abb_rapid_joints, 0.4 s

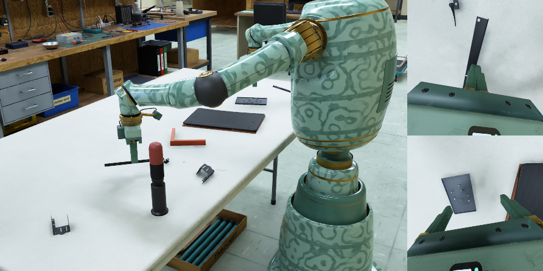R joints 77 60 -77 107 111 -105 54, 465 -312 120, -1 0 -100, -42 91 1, 110. L joints 62 63 -63 72 105 -95 -100, 499 508 61, 0 1 -100, -71 71 1, 0. Torso joints 296. Base. Camera -332 1442 648, 48 -79 -38, -86 -52 -2
T_ROB_R: MoveAbsJ [76.6,60.1,-77.2,106.5,110.9,-105.0,53.6], vmax, fine, tool0;
T_ROB_R: g_MoveTo 110.0;
T_ROB_L: MoveAbsJ [62.5,63.2,-62.7,72.2,105.2,-95.2,-99.8], vmax, fine, tool0;
T_ROB_L: g_MoveTo 0.0;
Set_torso [295.7];
Set_base [0.0,0.0,0.0];

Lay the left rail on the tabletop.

T_ROB_R: MoveAbsJ [77.3,57.7,-76.2,98.6,111.4,-105.5,48.3], vmax, fine, tool0;
T_ROB_L: MoveAbsJ [60.5,65.9,-65.8,93.9,102.9,-95.5,-71.5], vmax, fine, tool0;
